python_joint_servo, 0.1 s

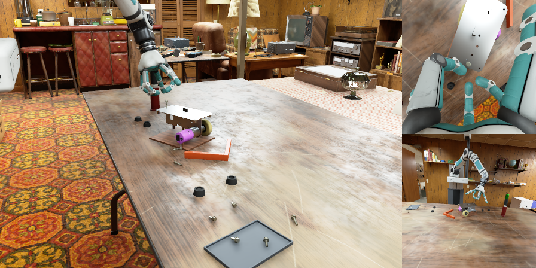R joints -38 52 84 -28 51 -120, 586 292 145, 17 -34 -93, -98 1 -18, 26, tips 0 -21 133, 112 -36 129, 13 17 132, -13 17 132, -113 -37 129. Torso joints 755. Base. Camera 230 -858 437, 38 86 -35, 92 -40 0
arm.servo_j([-0.661, 0.915, 1.467, -0.492, 0.898, -2.101])
arm.gripper.move(0.026)
arm.move_thumb(0.000, -0.021, 0.133)
arm.move_index(0.112, -0.036, 0.129)
arm.move_middle(0.013, 0.017, 0.132)
arm.move_ring(-0.013, 0.017, 0.132)
arm.move_little(-0.113, -0.037, 0.129)
torso.move(0.755)
base.move(0.000, 0.000, 0.000)

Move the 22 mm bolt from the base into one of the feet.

arm.servo_j([-0.570, 0.898, 1.466, -0.223, 0.826, -2.100])
arm.move_thumb(0.000, -0.021, 0.132)
arm.move_index(0.112, -0.037, 0.129)
